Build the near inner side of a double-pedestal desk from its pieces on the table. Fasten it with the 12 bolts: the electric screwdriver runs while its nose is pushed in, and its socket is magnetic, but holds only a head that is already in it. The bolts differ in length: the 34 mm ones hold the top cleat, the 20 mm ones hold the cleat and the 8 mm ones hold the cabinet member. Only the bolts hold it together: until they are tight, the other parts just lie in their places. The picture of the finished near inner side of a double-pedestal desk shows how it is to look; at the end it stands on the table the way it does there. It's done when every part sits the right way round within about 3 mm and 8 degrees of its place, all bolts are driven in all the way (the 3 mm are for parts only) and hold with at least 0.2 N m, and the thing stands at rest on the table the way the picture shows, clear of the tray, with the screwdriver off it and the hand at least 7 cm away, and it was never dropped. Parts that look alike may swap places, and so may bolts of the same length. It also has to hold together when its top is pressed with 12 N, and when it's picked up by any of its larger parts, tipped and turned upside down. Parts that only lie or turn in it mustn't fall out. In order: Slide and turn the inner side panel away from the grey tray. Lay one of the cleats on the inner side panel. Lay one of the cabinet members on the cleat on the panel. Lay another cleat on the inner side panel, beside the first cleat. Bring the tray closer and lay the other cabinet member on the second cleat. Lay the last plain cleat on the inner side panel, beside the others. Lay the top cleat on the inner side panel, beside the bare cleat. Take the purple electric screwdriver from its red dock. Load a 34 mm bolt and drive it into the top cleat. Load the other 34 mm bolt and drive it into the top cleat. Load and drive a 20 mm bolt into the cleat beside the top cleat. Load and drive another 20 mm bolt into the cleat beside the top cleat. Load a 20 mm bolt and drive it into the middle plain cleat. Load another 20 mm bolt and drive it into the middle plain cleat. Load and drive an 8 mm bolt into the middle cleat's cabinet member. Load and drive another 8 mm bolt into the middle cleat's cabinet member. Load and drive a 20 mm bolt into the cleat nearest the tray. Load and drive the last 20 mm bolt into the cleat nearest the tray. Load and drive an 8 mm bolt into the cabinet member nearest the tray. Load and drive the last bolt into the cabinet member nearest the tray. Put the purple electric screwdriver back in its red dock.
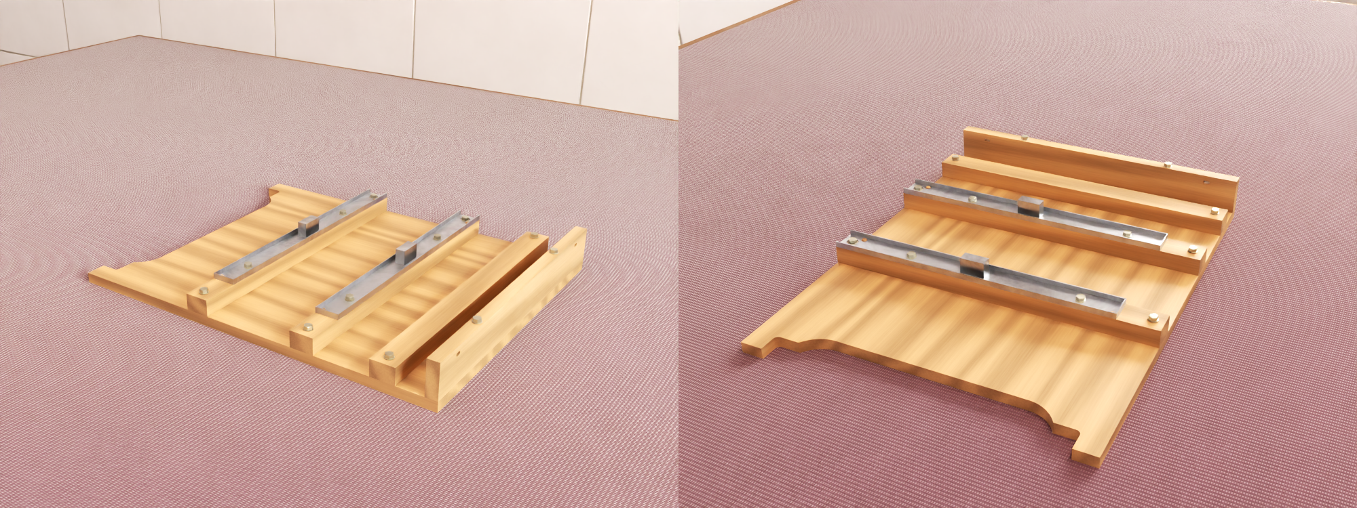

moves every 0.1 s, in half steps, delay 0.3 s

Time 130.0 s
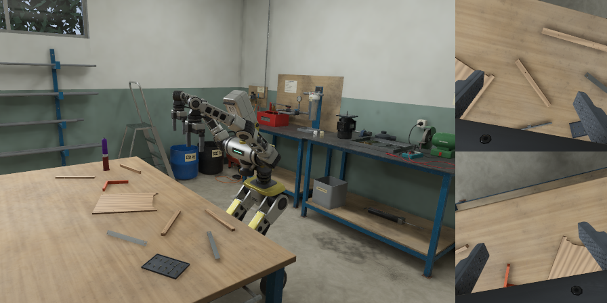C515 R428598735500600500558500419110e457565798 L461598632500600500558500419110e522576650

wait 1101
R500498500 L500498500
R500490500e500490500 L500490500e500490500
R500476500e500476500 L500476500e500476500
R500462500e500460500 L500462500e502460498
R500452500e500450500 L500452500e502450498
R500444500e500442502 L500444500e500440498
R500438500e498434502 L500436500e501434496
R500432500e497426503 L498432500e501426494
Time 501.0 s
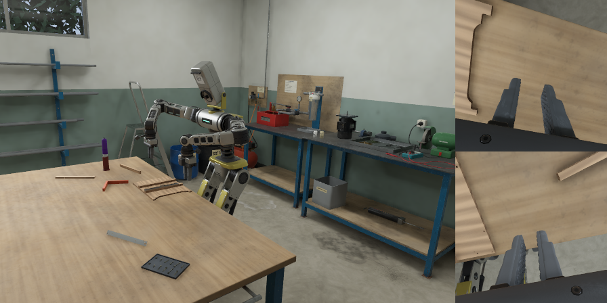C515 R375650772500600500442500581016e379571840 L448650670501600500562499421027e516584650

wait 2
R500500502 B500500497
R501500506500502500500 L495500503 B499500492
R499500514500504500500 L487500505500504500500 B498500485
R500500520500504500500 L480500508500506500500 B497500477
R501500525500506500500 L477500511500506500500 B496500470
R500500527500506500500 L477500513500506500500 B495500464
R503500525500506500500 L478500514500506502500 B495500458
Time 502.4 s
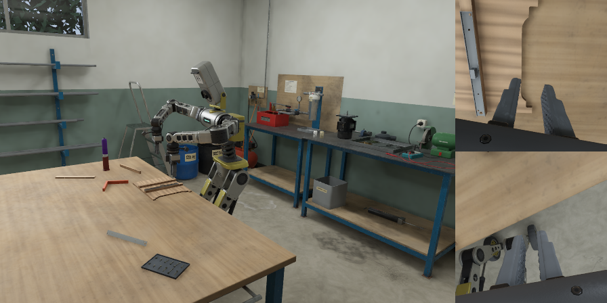C515 R382650807500600500467500594016e404574872 L422650688501600500537499407027e483584652

R506500518500504500500 L487500513500504500500 B491500427
R507500516500504500500 L489500512500504500500 B491501423
R507500514500504500500 L491500512500504500500 B490501420
R508500510 L493500511 B490501418
R506500510500504500500 L496500509500502502500 B490501416
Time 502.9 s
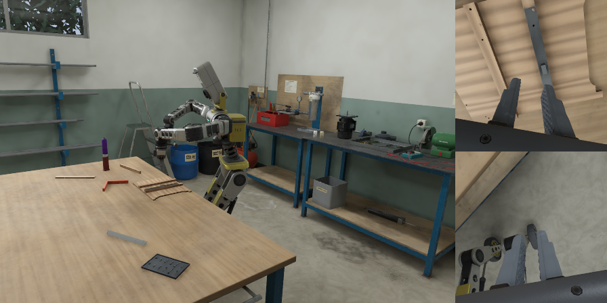C515 R400650841500600500497500600016e440575897 L403650716501600500507500400027e451585663

R506500508 L496498507500502502500 B489501415
R505500505 L497500505500502500500 B489500414
B489500414
L500500502 B490501414
B490501416
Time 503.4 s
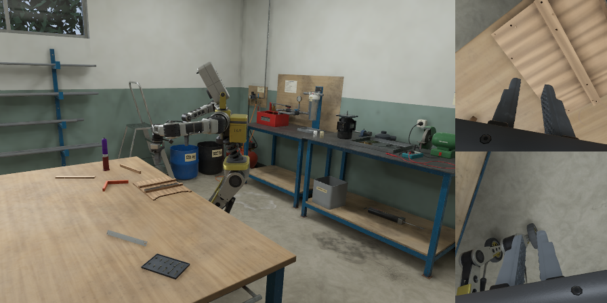C515 R431650870500600500530500595016e488577910 L392650751500600499474499403027e421585686

R497500497 L501500496 B490501418
R495500497500500498500 L501500494 B490501420
R493500496500498498500 L500500492500498500500 B490501423
R491500496 L498500489 B491501427
R489500495500496500500 L499500487500496500500 B492500431
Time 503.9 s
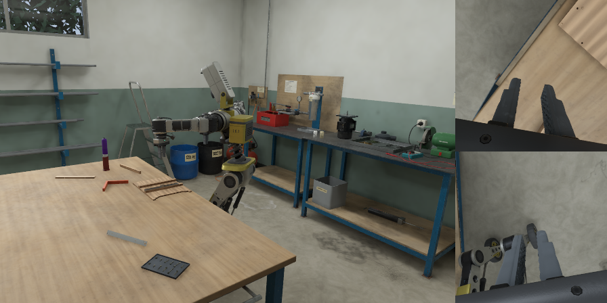C515 R467650886500600500558500581016e533576907 L394650785500600499446499416027e401585714

R487498495 L499500487 B492500435
R486500497500496500500 L497500487500496500500 B492500439
R484500496500496500500 L496500483 B493501445
R480500498500496500500 L494500480502496500500 B494501451
R478500497500496500500 L492500480500494500500 B495500457
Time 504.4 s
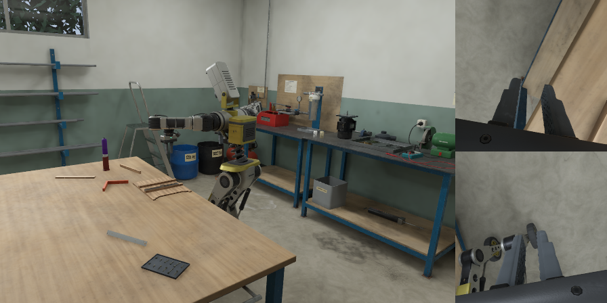C515 R496650890501600500575500566016e565575896 L402650808500600499428499430027e392585738

R478500497500494500500 L493500478500494500500 B496500463
R478500497500494500500 L493500478500494500500 B496500470
R476500499500494500500 L491500477500494500500 B497500477
R474498498502494500500 L491500475500494500500 B498500484
R473500500500494500500e469486509 L489500475500494500500 B499500492
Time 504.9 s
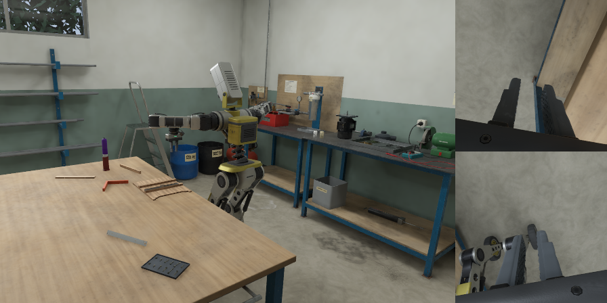C515 R509650890500600500581500558016e577574888 L407650817500600499422499438027e390585748

R472500498500492500500 L489500475500494500500
R476500499 L493500478500494500500
R484500498500496500500 L495500487
L497500493500498500500
R498500500
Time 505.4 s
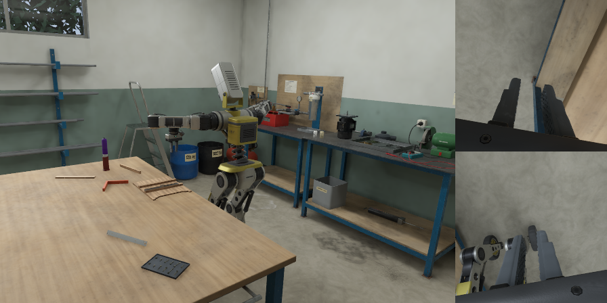C515 R507650889500600500580500560016e575571887 L407650814500600500423499436027e389585745

hold
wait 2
R498500500
hold
R500500500
R502500500
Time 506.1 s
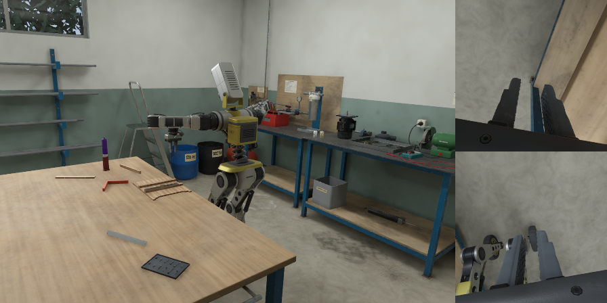C515 R506650889500600500579500561016e574571887 L406650813500600500424499435027e389585744

hold
hold
B497500500
B492500500
B485500499
B478500499
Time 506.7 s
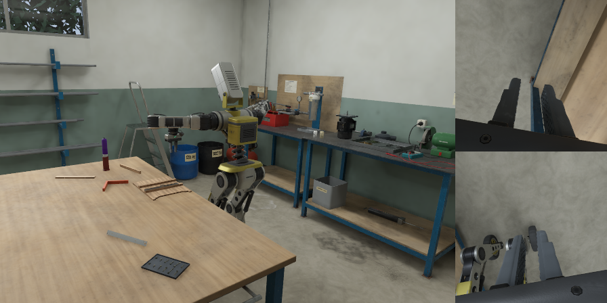C515 R506650889500600500579500561016e574571887 L406650813500600500424499435027e389585744

R502500498 B472500499
B466500499
L502500500 B460500498
R502498500 B455500498
B450500498
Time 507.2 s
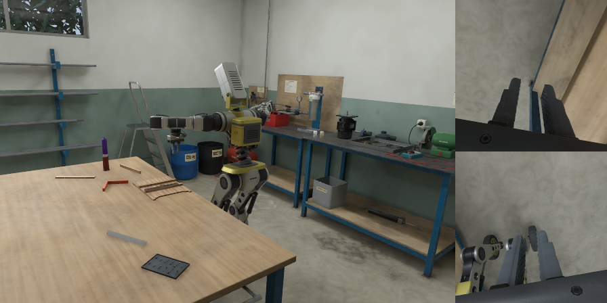C515 R514650879501600500579500561016e582571877 L414650803500600499423499436027e397585734

B445500498
B441500498
L500498500 B437500498
B434500498
B431500497
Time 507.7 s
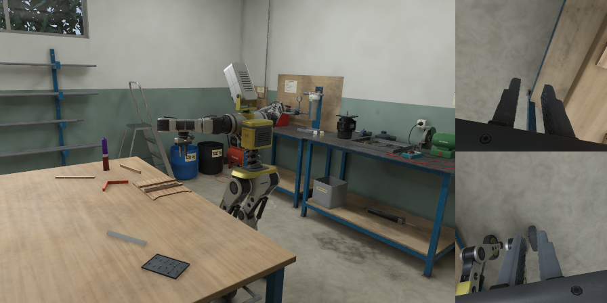C515 R532650857500600500580500560016e600571855 L431650782500600499423499436027e413585713

B429500497
L502500502 B427501497
L500500500 B426501498
B425500497
R502500500 L500500500 B426500497
